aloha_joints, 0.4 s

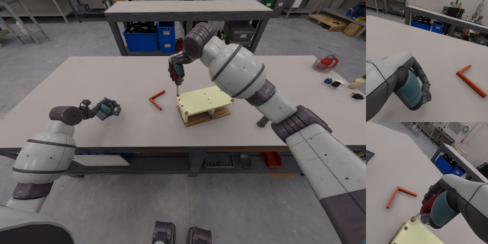R joints 91 19 -58 99 47 -78 25, 769 119 209, 5 3 -100, 77 63 5, 23, tips 20 35 153, 34 78 155, 9 78 154. L joints 18 38 19 112 54 -57 44, 646 451 47, 32 -61 -73, -86 -50 4, 0, tips 24 -50 133, 28 -65 136, 9 -55 83. Torso joints 417. Base. Head 8 54. Camera 215 10 600, 58 8 -81, 14 -99 0
[0.316, 0.663, 0.328, 1.959, 0.948, -0.998, 0.770, 0.00, 0.024, -0.050, 0.133, 0.028, -0.065, 0.136, 0.009, -0.055, 0.083, 1.585, 0.334, -1.004, 1.728, 0.822, -1.366, 0.440, 0.19, 0.020, 0.035, 0.153, 0.034, 0.078, 0.155, 0.009, 0.078, 0.154, 0.417, 0.000, 0.000, 0.000, 0.140, 0.942]

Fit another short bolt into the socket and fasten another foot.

[0.317, 0.664, 0.327, 1.954, 0.969, -0.992, 0.755, 0.00, 0.025, -0.052, 0.132, 0.029, -0.062, 0.133, 0.009, -0.055, 0.082, 1.580, 0.334, -1.006, 1.725, 0.822, -1.361, 0.440, 0.06, 0.026, 0.062, 0.144, 0.031, 0.063, 0.150, 0.008, 0.069, 0.151, 0.417, 0.000, 0.000, 0.000, 0.138, 0.942]
